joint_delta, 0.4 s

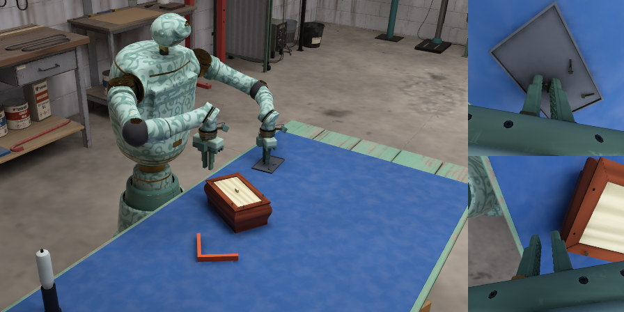R joints 94 42 -89 119 119 -109 22, 433 -155 134, 0 1 -100, 100 0 0, 16. L joints 65 42 -70 103 99 -110 -38, 481 209 18, 0 0 -100, 77 -64 0, 13. Torso joints 258. Base. Camera 1489 -1600 1087, -49 75 -45, 83 55 2

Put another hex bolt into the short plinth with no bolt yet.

L500492490518498495530500 B500500500
